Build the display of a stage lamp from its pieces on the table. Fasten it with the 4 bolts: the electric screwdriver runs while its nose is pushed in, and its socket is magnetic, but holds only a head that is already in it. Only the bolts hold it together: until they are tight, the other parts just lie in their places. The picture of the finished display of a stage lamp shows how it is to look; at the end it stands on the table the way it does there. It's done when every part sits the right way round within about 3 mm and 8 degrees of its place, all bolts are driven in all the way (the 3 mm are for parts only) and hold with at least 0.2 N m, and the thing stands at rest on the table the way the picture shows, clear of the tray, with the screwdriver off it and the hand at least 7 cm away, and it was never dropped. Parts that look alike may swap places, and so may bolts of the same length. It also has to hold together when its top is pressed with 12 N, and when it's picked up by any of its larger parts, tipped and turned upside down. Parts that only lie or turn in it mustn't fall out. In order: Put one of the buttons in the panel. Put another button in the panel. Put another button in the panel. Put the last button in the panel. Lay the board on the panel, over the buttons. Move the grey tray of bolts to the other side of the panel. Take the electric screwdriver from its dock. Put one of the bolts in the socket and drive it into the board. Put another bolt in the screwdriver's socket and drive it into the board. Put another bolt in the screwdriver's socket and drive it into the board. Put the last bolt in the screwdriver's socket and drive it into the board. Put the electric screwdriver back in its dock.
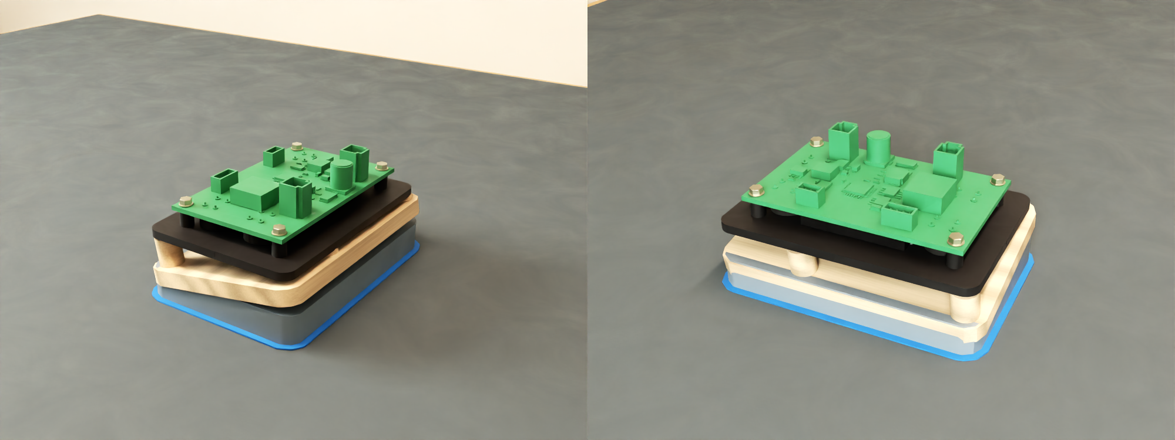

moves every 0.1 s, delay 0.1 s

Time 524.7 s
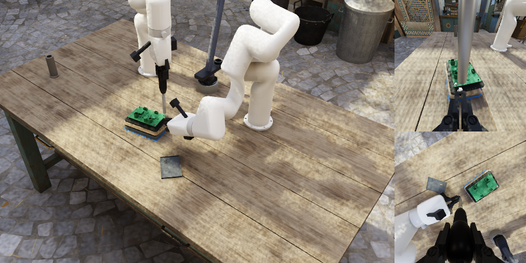C540 R468691558500600499457501590034e441640661 L470745555434539564569498572003e558638562

hold
hold
hold
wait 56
L500498501
L500496501
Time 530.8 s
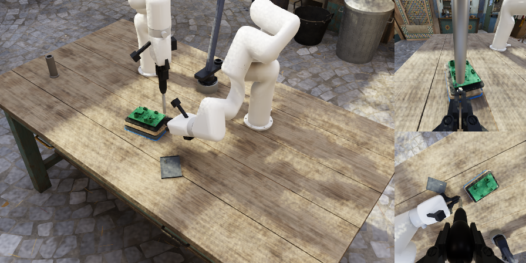C540 R468691558500600499457501590034e441640661 L470745555433538564570500572003e558638561

L499492501
L499490500
L499490501
L500492500
L500494500
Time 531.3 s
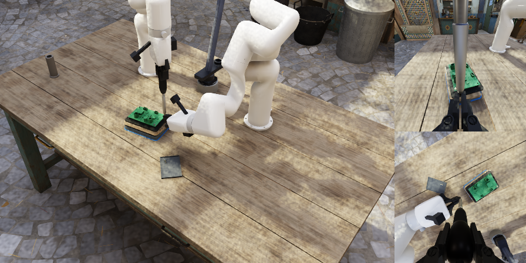C540 R468691558500600499457501590034e441640661 L470741556434538564570500572003e558636566

L500496499
hold
hold
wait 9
L500500500
L500501500
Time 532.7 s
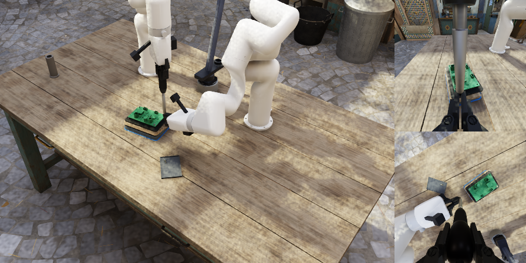C540 R467691558500600499457501590034e441640661 L470740556434538564570500572003e558636567

L500501499
hold
L500500498
L500500498
L500499498
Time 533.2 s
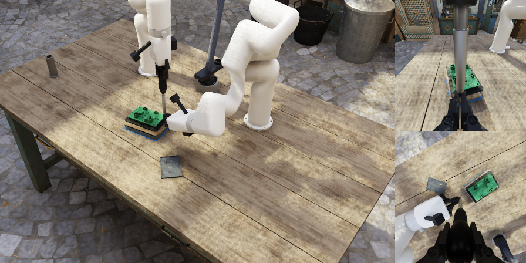C540 R467691558499600499457501590034e441640661 L470740555434538565570500572003e558636566

L500498500
R500499500501505500500 L500498501
R500500500501513500500
R500501500500519500500
R500501501500520500500
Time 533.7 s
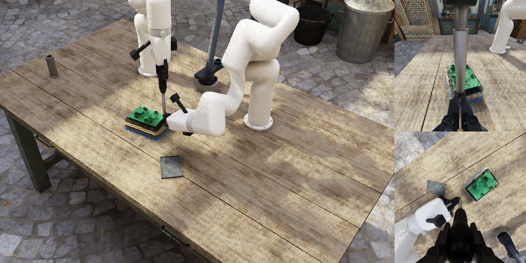C540 R467691558499600499468501595034e441640661 L470740555434538564570500572003e558636567

R500501500500519500500
R500501500500520500500
hold
R500501500500499500500
R500501500500495500500
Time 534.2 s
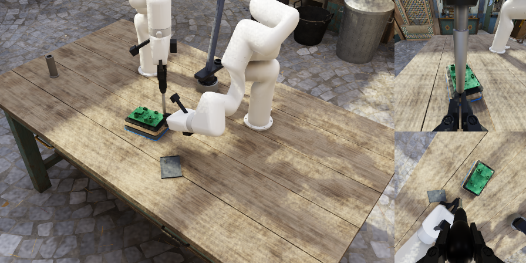C540 R467691558499600499496501600034e442640661 L470740555434538564570500572003e558636567

hold
hold
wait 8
R500501500500504500500
R500501500500511500500
R500501500500517500500
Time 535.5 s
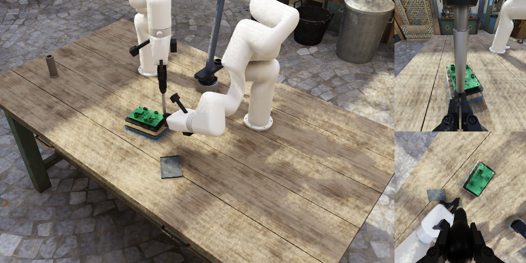C540 R468691558499600499494501600034e442640661 L470740556434538564570500572003e558636567

R499501500500520499500
R499500500500520499500
R500499500500519500500
R501498500500519501500
R501499500500519500500
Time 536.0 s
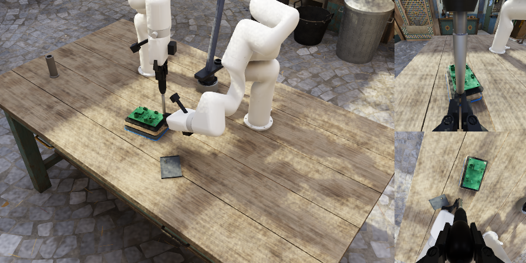C540 R467691558499600499528501596034e442640661 L470740556434538565570500572003e558636567

R499499500500514499500
R500499500500502500500
R501499501500495500500
hold
hold
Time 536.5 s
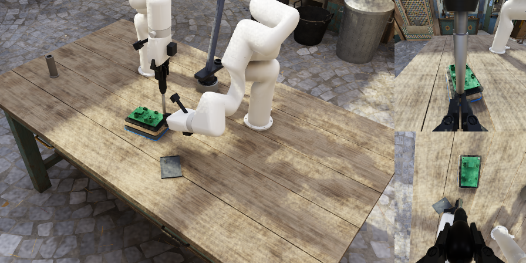C540 R467691558499600499542501591034e442640661 L470740555433538564570500572003e558636567

R500499500501500500500
hold
hold
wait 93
L501499500
hold
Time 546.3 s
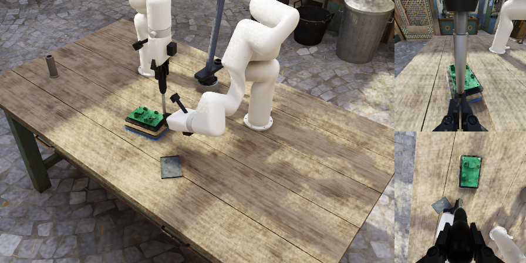C540 R467691558499600499541501591034e442640661 L470740556433538565570500572003e558636567

L500499500500500500514
L500499500500500500507
hold
hold
hold
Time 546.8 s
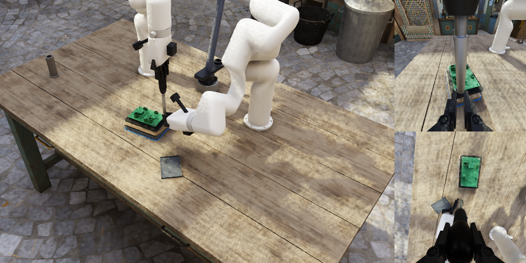C540 R467692558499600500541500591034e442640661 L470739555433538564570500572014e558636568

hold
R500498500
R500497501500499500500
R500497504500496500500
R499498507500492500500
R498500510500489500500 L501501499
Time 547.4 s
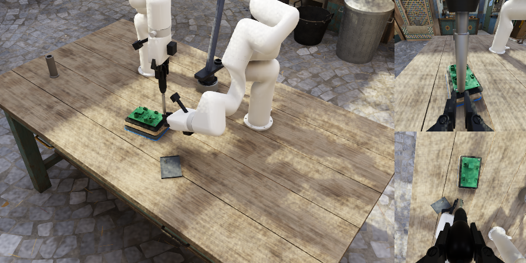C540 R467691559499600500538500592034e442639661 L470739556433538564570500572013e558636568

R497503513500486500500 L503503496
R498506516500483500500 L504506492497500499500
R499507517500482500500 L505509487492501497500
R498508518500482500500 L504511484486502493503
R496508517500482500500 L502512479479503490503
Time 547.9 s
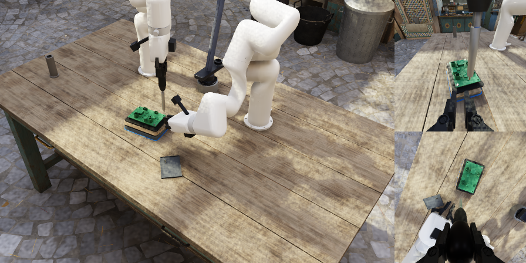C540 R466693566499600500512501599034e441636669 L471742553435542563570502571013e558636567

R496508517500481500500 L499512478474505487503
R498507518500481500500 L497511476471507485497
R498508518500482500500 L497511477471508483500
R497508517500482500500 L496510477471508482500
R497509516500483500500 L496509477471509482500
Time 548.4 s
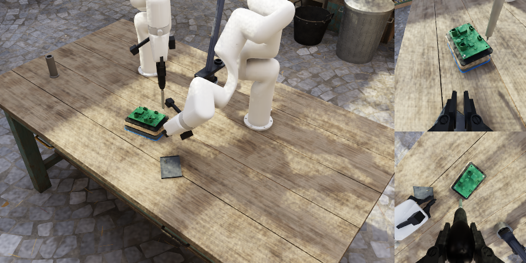C540 R465698575499600499479501598034e441633679 L472748541454579542579514560010e556634575

R498508513500486500500 L496509477471510481500
R499510510500490500500 L496509476473509481500
R499512506500494500500 L495510478475510481500
R500513503500497500500 L497512480478508483503
R500512501 L498516485483507486503
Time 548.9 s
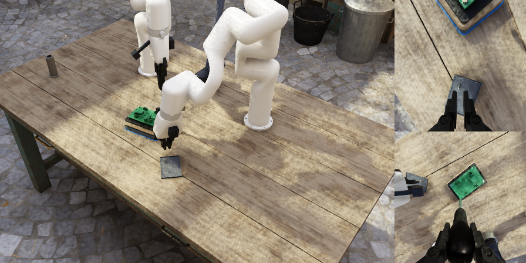C540 R464704581499600499457501590034e441632686 L470753529489599503592508539011e552635572

R500509500 L499519489489504490503
R500506500 L501521494494502494503e489509483
R500503500 L501519498497501497496
L501514500
L499508500
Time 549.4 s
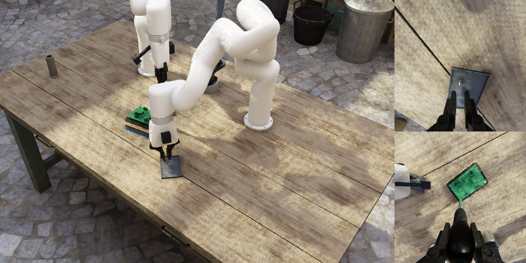C540 R464708581499600499456501590034e441632686 L470762524505599486595500532014e545640563

hold
hold
hold
hold
hold
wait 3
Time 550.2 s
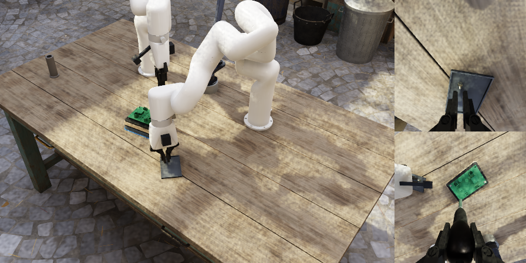C540 R464708581499600499456501590034e441632686 L469764524505599485595500532009e544641562

hold
hold
hold
hold
hold
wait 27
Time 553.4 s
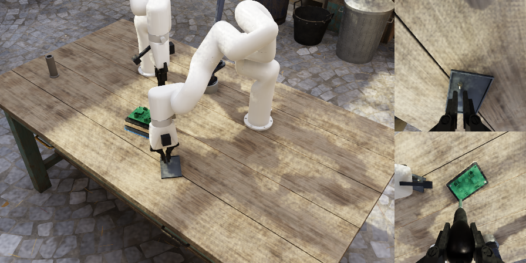C540 R464708581499600499456501590034e441632686 L469764524505599485595500532009e544641562

hold
hold
hold
hold
hold
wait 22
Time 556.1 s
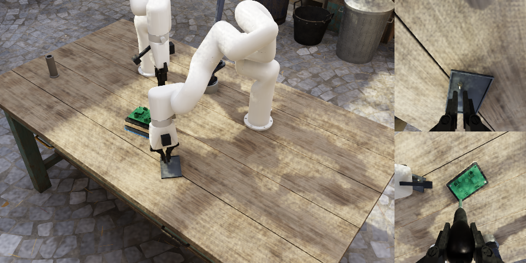C540 R464708581499600499456501590034e441632686 L469764524505599485595500532009e544641562

hold
hold
hold
hold
hold
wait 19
